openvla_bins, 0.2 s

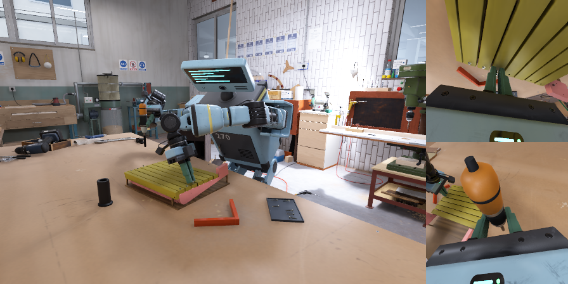R -335 -87 1166, -17 73 -67, -98 -5 20, 35. L -80 132 859, 33 94 -4, 56 -16 82, 6. Base. Camera 1153, 0 -98 -22

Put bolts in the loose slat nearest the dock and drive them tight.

128 128 128 128 128 128 0 128 127 128 128 128 128 49 128 128 128
